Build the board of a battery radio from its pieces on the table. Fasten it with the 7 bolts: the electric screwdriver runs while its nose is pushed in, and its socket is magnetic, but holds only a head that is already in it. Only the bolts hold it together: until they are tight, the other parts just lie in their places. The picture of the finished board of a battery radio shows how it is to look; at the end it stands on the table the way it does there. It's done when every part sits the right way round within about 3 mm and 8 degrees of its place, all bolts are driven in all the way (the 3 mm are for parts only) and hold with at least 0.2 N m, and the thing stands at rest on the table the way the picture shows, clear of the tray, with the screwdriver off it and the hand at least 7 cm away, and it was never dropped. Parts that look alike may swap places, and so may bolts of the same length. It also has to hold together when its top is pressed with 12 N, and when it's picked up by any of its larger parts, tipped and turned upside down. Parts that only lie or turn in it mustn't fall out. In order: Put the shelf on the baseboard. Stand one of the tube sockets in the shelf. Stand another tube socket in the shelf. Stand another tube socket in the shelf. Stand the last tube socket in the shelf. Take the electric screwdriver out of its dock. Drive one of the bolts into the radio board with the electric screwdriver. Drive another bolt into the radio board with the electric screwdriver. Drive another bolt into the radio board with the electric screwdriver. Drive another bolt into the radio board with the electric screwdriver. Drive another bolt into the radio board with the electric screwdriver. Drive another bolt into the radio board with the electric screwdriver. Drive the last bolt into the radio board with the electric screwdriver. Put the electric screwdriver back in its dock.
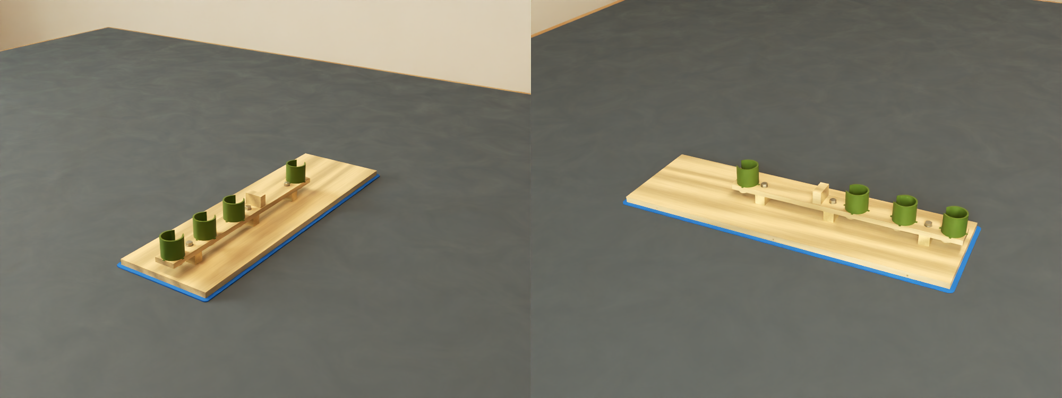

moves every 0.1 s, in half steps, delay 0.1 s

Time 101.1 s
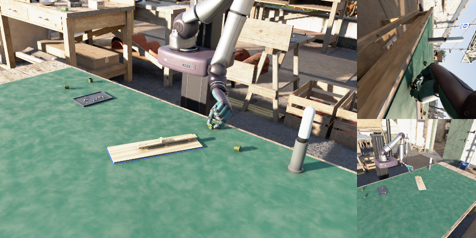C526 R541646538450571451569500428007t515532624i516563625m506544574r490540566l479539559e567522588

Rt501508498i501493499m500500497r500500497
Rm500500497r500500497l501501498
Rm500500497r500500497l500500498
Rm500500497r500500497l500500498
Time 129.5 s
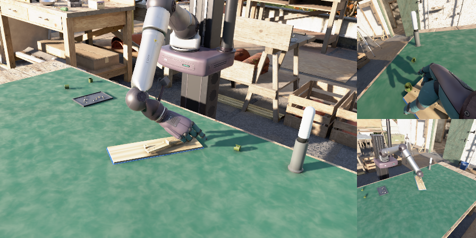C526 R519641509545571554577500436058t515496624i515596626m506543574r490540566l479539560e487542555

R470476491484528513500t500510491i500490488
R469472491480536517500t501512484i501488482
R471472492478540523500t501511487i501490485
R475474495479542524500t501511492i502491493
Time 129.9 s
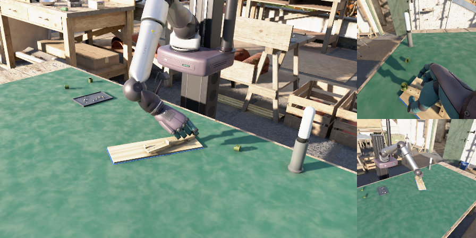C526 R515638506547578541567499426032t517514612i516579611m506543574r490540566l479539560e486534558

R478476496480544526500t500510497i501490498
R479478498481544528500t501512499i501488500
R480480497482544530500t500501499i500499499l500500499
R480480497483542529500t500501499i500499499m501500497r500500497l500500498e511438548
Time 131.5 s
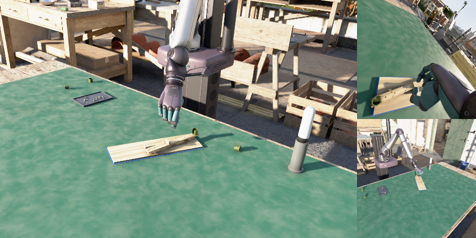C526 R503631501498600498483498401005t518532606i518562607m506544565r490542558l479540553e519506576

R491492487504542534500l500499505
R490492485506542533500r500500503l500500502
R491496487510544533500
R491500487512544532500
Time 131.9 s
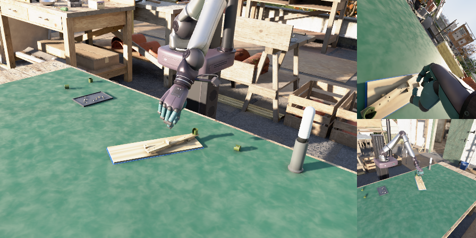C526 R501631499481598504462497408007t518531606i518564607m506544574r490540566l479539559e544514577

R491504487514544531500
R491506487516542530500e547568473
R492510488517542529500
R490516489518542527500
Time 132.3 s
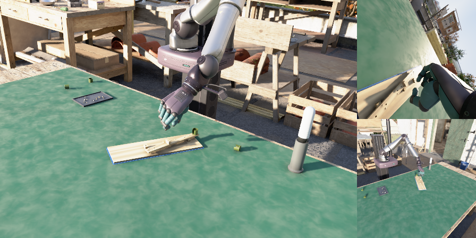C526 R499631497469593518442496419008t518531606i518564607m506544574r490540566l479539559e555524575

R491524491517540525500
R492530493516532519500
R494532497511522512500
R496530500508512507500
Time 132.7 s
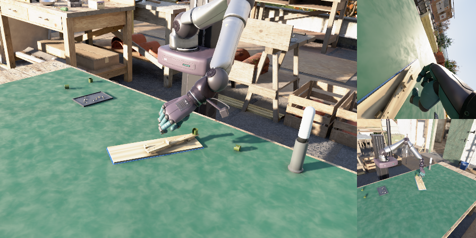C526 R498635496463587533428495431008t518531606i518564607m506544574r490540566l479539559e558535568

R498520501
R499510503501502502500
hold
hold
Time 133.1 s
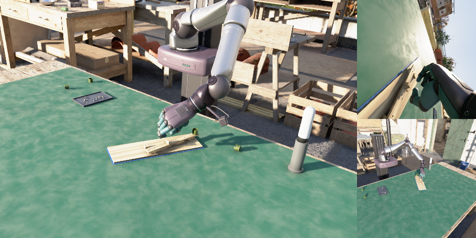C526 R497638496462585537425495434008t518531606i518564607m506544574r490540566l479539559e557540565

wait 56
R499502503
R496512502498502501500
R496522502499504503500
R496528502
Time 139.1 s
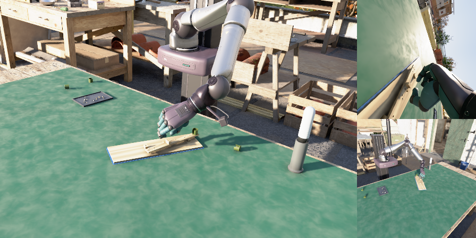C526 R497639496462585536425495434008t518531606i518564607m506544574r490540566l479539559e557541565

R499528503
R499524503
R501518502
R499510503
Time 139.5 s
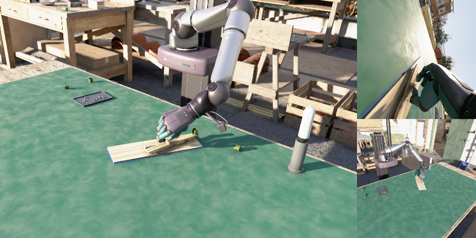C526 R497643496462584537424494435008t518531606i518564607m506544574r490540566l479539559e558545564

R499506503
hold
hold
Rt500502500i500498500
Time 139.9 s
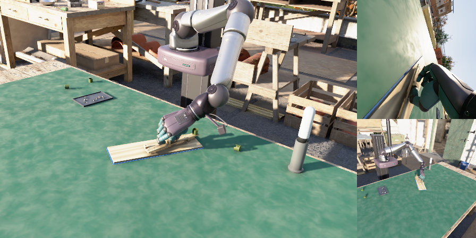C526 R497645496462585537424494435008t518531606i518564607m506544574r490540566l479539559e558546563

Rt500505500i500495500
hold
Ri501495500
Ri501495500
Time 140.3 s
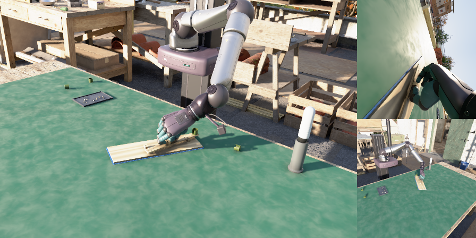C526 R497645496462585537424494435002t518535606i518560608m506544574r490540566l479539559e558546563

Rt500501500i501495500
Rt500497500i499500500
Rt500500499i500499499m500500499r500500498l500500499
Rm500500497r500500497l500500498
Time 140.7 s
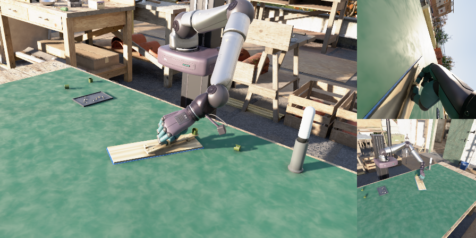C526 R497645496461585537424494435000t517535607i519556608m506544574r490540566l479539559e558546563

Rt500502499i500497499l500500497
Rm500500497r500500497
Rm500500497l500501498
Rt500502499r500501498
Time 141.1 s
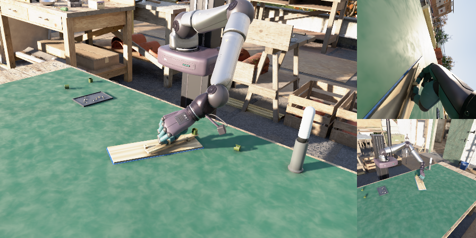C526 R497645496461585537424494435000t517535606i519554607m507544570r490540563l479539556e558546563

Ri500498499l500501499
Rr500501499
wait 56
R501496502
hold
R501494502
R499494503t500502500
R499492503
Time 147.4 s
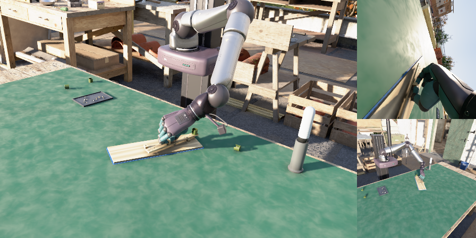C526 R497644496462585537424494435000t517535606i519554607m507544569r490541561l479540555e558546563

R499492503
R501492502
Rt500502499
R501494502
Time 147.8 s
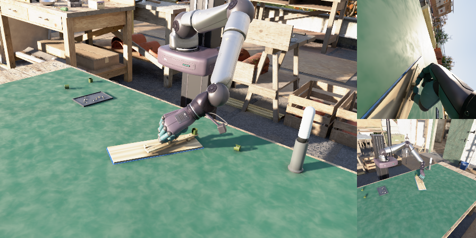C526 R497644496461585537424494435000t517536606i519554607m507544569r490541561l479540555e558545564

R499494503
hold
hold
hold
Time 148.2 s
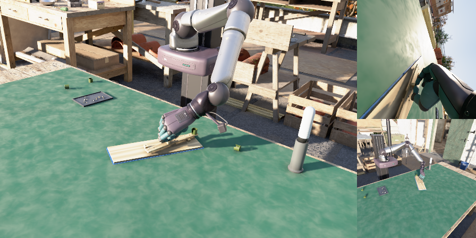C526 R497643496461585537424494435000t517536606i519554607m507544569r490541561l479540555e558545564

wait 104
Ri500499500
Rt500501500
Rt500498500i500502500
Rt500496501i499504500
Rt500493500i499509500m500500501r500500501
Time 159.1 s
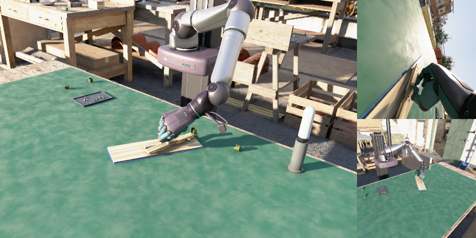C526 R497643496462585537424494435000t517536606i519554607m507544569r490541561l479540555e558545564

Rt500496500m500500503r500499503l500499502
Rm500500504r500499504l500499503
Rm500500504l500499503
R500498500r500500502l500500502
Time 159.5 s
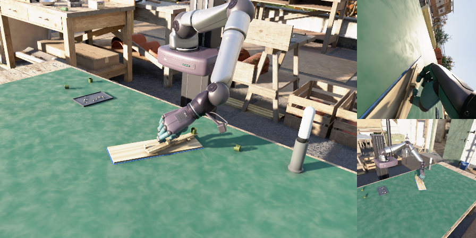C526 R497643496461585537424494435007t517531606i518562607m507544571r490540564l479539557e558545564

R500500500i500501500
R502502499l500500501
R502504499r500500501
R504504498
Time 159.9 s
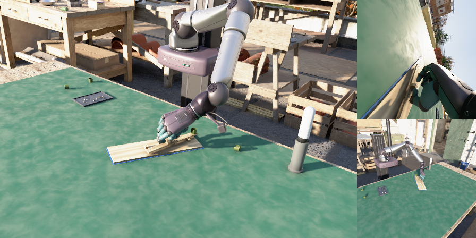C526 R497643496461585537424494435008t517531606i518563607m507544574r490540565l479539559e558545564

R503504496
R501504497
R499502498
R497502499
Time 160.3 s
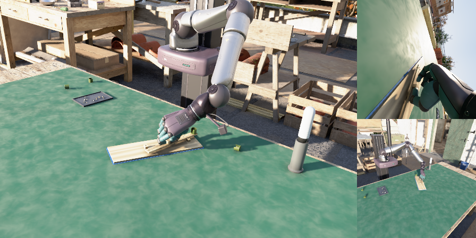C526 R497644495462585537424494435008t517531606i518564607m507544574r490540566l479539559e558546563

R497500499
R496498497
R496498500
R494498501
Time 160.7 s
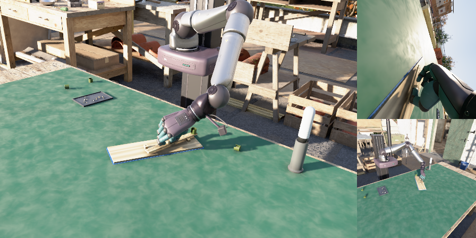C526 R497644495462585537424494435008t517531606i518564607m507544574r490540566l479539559e557546563

R492498502
hold
R494498501
R494498501
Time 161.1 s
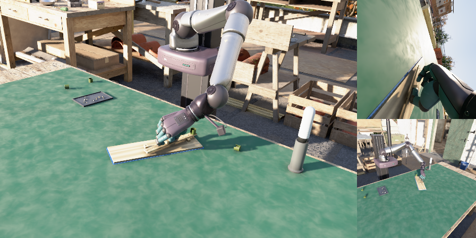C526 R496644494461585537424494435008t517531606i518564607m507544574r490540566l479539559e557546562

R494498501
R494498501
R492498502
R492498502
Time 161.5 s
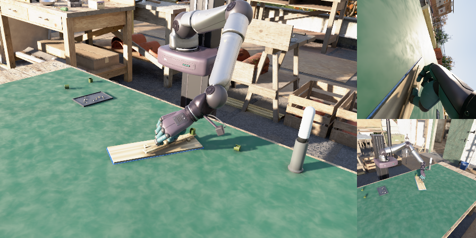C526 R495644494461585537424494435008t517531606i518564607m507544574r490540566l479539559e556546562

R492498502
R494498501
R494498501
R494498501
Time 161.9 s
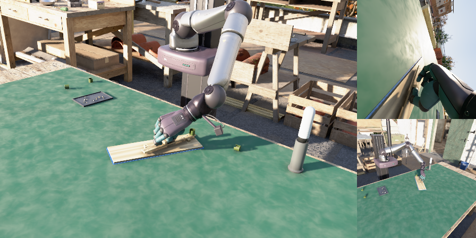C526 R494644494461585537424494435008t517531606i518564607m507544574r490540566l479539559e556546562

hold
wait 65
R501498502
R504496503
R505490502
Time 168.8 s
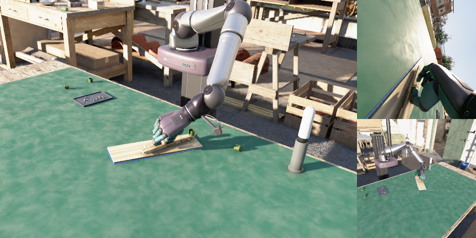C526 R493644494461585537424494435008t517531606i518564607m507544574r490540566l479539559e556547562

R504484500
R502480499
R501478497
R499484489500506500500
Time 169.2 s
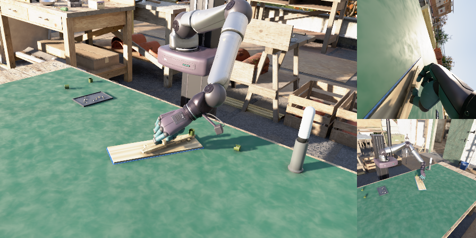C526 R494643494461585537424494435008t517531606i518564607m507544574r490540566l479539559e556546562

R498490479500512500500
R496496471500518500500
R494500467499520498500
R489502470499524498500
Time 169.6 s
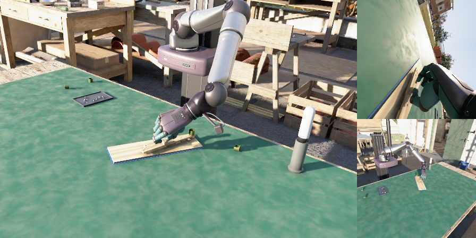C526 R494641491463584539421494439008t517531606i518564607m507544574r490540566l479539559e553547560

R484504474500526500500
R479508477500528500500
R478510480500530500500
R477510478498532501500
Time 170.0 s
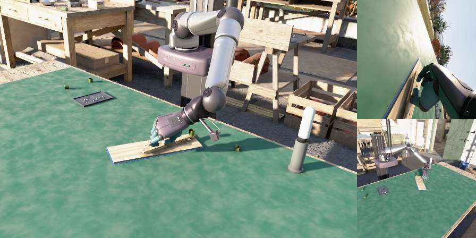C526 R492642486469585543414494450008t517531606i518564607m507544574r490540566l479539559e547553555

R480508479498530501500
R484510486500522500500
R490512494
R494514501
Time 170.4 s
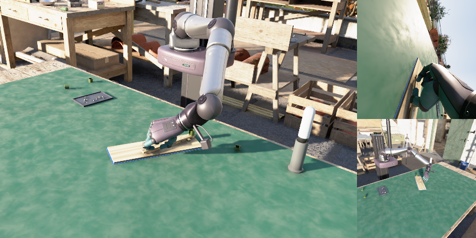C526 R489644483475585547407493464008t517531606i518564607m507544574r490540566l479539559e539561551

R495514503
R495516503
R496514505
R497510506
